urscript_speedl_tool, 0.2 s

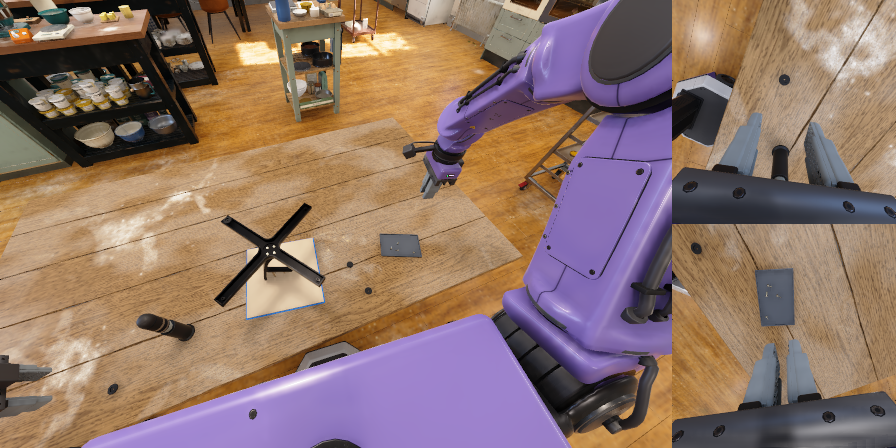R 256 469 427, 0 100 1, -10 -1 100, 13. L -590 549 -22, 1 100 0, -59 0 81, 47. Base. Camera 752, 0 83 56, 100 0 0

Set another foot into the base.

speedl(in_tool([0.000, 0.000, 0.000, 0.00, 0.00, 0.00]), a=5) # right
rq_move(220) # right
speedl(in_tool([-0.002, 0.004, 0.168, 0.01, 0.04, 0.04]), a=5) # left
rq_move(143) # left
set_base([0.000, 0.000, 0.00])
